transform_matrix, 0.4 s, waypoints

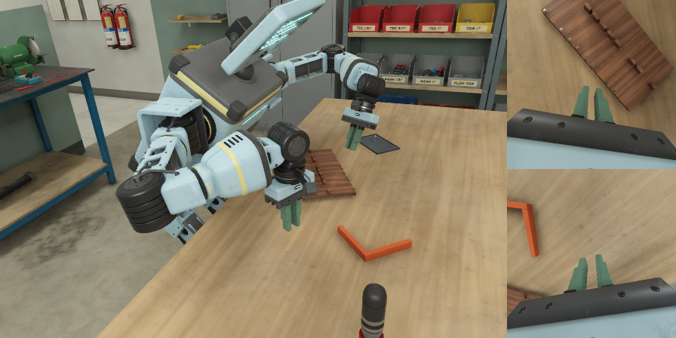R 430 -330 109, 0 0 -100, -42 -91 0, 17. L 434 208 65, -18 -40 -90, -92 39 1, 12. Base. Camera 734 -1055 674, -42 78 -47, 90 44 -7
right matrix: 0.908 -0.418 0.004 0.430 -0.418 -0.908 -0.003 -0.330 0.005 0.001 -1.000 0.109; gripper: 0.017
left matrix: -0.348 -0.921 -0.178 0.434 -0.828 0.391 -0.402 0.208 0.440 0.008 -0.898 0.065; gripper: 0.012
base: 0.000 0.000 0.000

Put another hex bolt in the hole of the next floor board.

right matrix: 0.908 -0.420 0.002 0.429 -0.420 -0.908 -0.002 -0.330 0.003 0.001 -1.000 0.107
left matrix: 0.229 -0.973 0.035 0.445 -0.952 -0.232 -0.198 0.255 0.200 0.012 -0.980 0.073
